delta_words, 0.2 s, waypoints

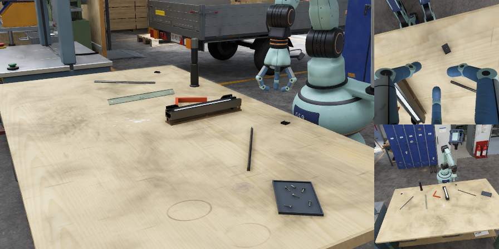R 305 373 1369, 0 100 0, -25 0 -97, 53, tips 0 -43 144, 27 15 133, -27 15 133. Base. Camera 489, 0 34 94, 100 1 0

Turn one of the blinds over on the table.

R right 11 down 41 near 7 cw 8 close 11t500512489i497498499m503498499
